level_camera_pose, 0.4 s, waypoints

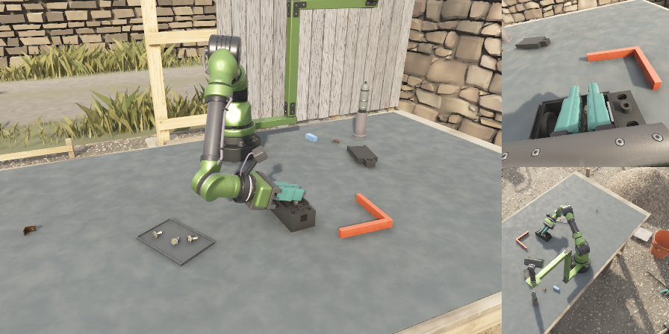R 99 432 775, 87 31 38, 40 -1 -92, 12. Camera 493, 0 43 90, 100 1 0
R525608444587531538540499408012

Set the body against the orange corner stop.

R523598443577553534554474420052
